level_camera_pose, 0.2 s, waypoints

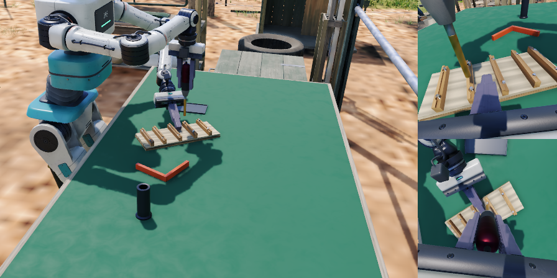R -52 640 1628, 0 100 1, 97 0 -24, 33. L -75 807 1605, 30 45 -84, -94 0 -34, 0. Base. Camera 1598, 3 47 88, 100 -6 0
R487660657500600501597500476033 L481702651530545416406500466000 B500500500

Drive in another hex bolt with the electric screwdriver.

R487660657500600501597500476000 L481704652530547417406500466000
